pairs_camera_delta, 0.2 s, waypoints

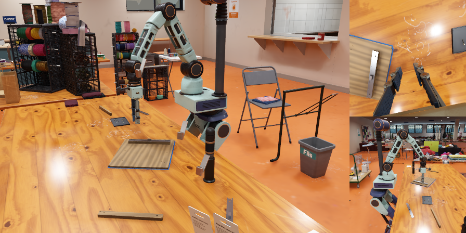R -209 12 1654, 1 95 31, -41 -28 87, 38. Base. Camera 620, -2 -95 -31

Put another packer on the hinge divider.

position x=-25 y=-12 z=+43 rotation rx=-0.2 ry=-9.0 rz=-3.0 | base forward=+0 left=+0 turn_left=+0.0
